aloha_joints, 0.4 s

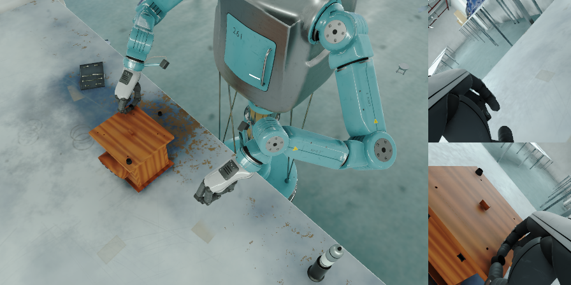R joints 34 40 -41 120 28 -78 37, 470 -175 165, 4 1 -100, 96 26 4, 4, tips 18 33 106, 18 60 107, 6 45 63. L joints 33 50 -25 119 38 -73 30, 513 271 237, 16 -3 -99, -97 17 -16, 15, tips 17 -26 106, 18 -68 108, 6 -44 74. Torso joints 346. Base. Camera 802 579 1042, -40 -44 -80, -74 67 1
[0.569, 0.866, -0.430, 2.081, 0.662, -1.277, 0.530, 0.16, 0.017, -0.026, 0.106, 0.018, -0.068, 0.108, 0.006, -0.044, 0.074, 0.589, 0.704, -0.716, 2.101, 0.491, -1.354, 0.641, 0.04, 0.018, 0.033, 0.106, 0.018, 0.060, 0.107, 0.006, 0.045, 0.063, 0.346, 0.000, 0.000, 0.000]

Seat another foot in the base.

[0.568, 0.866, -0.430, 2.081, 0.662, -1.277, 0.530, 0.17, 0.017, -0.026, 0.106, 0.018, -0.068, 0.108, 0.007, -0.044, 0.074, 0.579, 0.703, -0.719, 2.094, 0.479, -1.340, 0.641, 0.01, 0.018, 0.035, 0.106, 0.018, 0.058, 0.107, 0.006, 0.045, 0.063, 0.346, 0.000, 0.000, 0.000]
